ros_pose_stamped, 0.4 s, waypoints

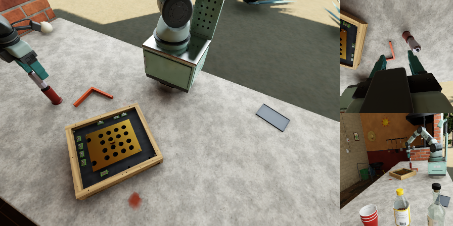R 423 -374 227, -2 -3 -100, 0 -100 3, 62. Camera 604 231 644, -51 -19 -84, -44 89 6
pose: {position: {x: 0.4230, y: -0.3740, z: 0.2268}, orientation: {x: 1.000, y: 0.002, z: -0.011, w: 0.013}}
gripper: {position: 0.0619}

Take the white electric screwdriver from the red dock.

pose: {position: {x: 0.4180, y: -0.4434, z: 0.2185}, orientation: {x: 0.992, y: -0.126, z: 0.001, w: 0.003}}
